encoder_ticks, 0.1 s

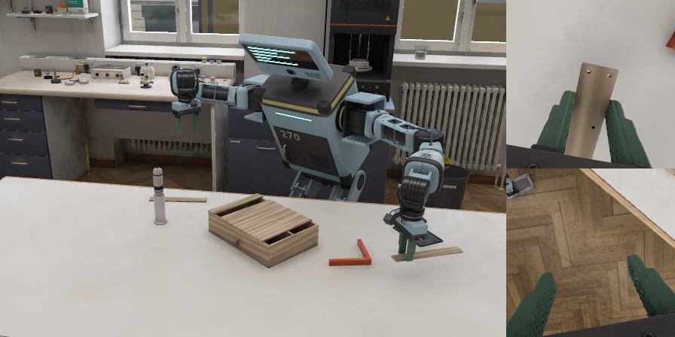R joints 119 75 -65 122 -78 110 -31, 396 -369 992, 0 0 -100, 98 -18 0, 70. L joints 122 72 -99 63 -86 83 -46, 500 641 837, 1 -1 -100, -59 -81 0, 31. Torso joints 350. Base. Camera 1858 1143 1643, -73 -58 -37, -63 78 1
3401,2900,1310,3435,1163,3298,1697,70,3437,2869,924,2760,1071,2990,1521,31,350,0,0,2048

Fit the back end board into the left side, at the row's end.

3401,2900,1310,3435,1163,3298,1696,70,3442,2833,937,2813,1059,3003,1652,26,350,0,0,2048
